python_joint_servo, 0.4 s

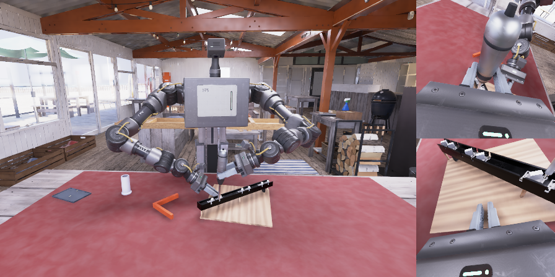R joints 54 40 -105 113 -5 -16 -128, 402 -43 21, 21 79 -58, 97 -26 0, 11. L joints 59 22 -65 85 -52 18 -129, 527 -43 177, -13 -90 -42, -99 9 10, 35. Torso joints 741. Base. Camera 1359 -188 527, -96 11 -24, 11 99 0
right.servo_j([0.941, 0.704, -1.832, 1.965, -0.096, -0.274, -2.231])
right.gripper.move(0.011)
left.servo_j([1.035, 0.390, -1.141, 1.477, -0.900, 0.308, -2.249])
left.gripper.move(0.035)
torso.move(0.741)
base.move(0.000, 0.000, 0.000)

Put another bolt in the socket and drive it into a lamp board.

right.servo_j([0.941, 0.701, -1.835, 1.960, -0.101, -0.279, -2.229])
left.servo_j([1.030, 0.399, -1.145, 1.542, -0.889, 0.239, -2.242])
left.gripper.move(0.000)
